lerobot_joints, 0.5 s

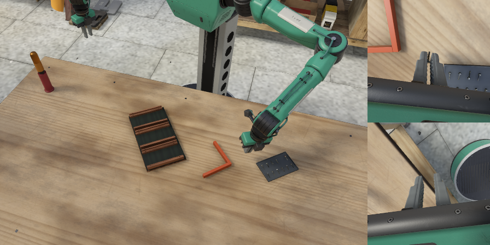R joints 45 83 -55 121 -100 84 130, 431 -440 160, 0 0 -100, -100 5 0, 18. L joints 59 84 -82 93 98 -68 58, 461 572 76, -2 -19 -98, -80 59 -10, 6. Torso joints 647. Base. Camera 1186 827 1122, -49 -40 -77, -64 77 0
{"right_j1.pos": 44.6, "right_j2.pos": 83.2, "right_j3.pos": -54.6, "right_j4.pos": 121.5, "right_j5.pos": -99.6, "right_j6.pos": 84.4, "right_j7.pos": 130.1, "right_grip.pos": 16, "left_j1.pos": 59.5, "left_j2.pos": 84.4, "left_j3.pos": -81.5, "left_j4.pos": 93.0, "left_j5.pos": 97.7, "left_j6.pos": -68.1, "left_j7.pos": 58.0, "left_grip.pos": 6, "t1.pos": 647.0, "forward.pos": 0.0, "left.pos": 0.0, "turn_left.pos": 0.0}

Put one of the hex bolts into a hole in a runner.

{"right_j1.pos": 44.8, "right_j2.pos": 83.4, "right_j3.pos": -54.4, "right_j4.pos": 121.6, "right_j5.pos": -99.3, "right_j6.pos": 84.7, "right_j7.pos": 130.1, "right_grip.pos": 16, "left_j1.pos": 66.8, "left_j2.pos": 76.1, "left_j3.pos": -87.3, "left_j4.pos": 108.0, "left_j5.pos": 64.5, "left_j6.pos": -65.5, "left_j7.pos": 86.9, "left_grip.pos": 5, "t1.pos": 643.6, "forward.pos": 0.0, "left.pos": 0.0, "turn_left.pos": 0.0}
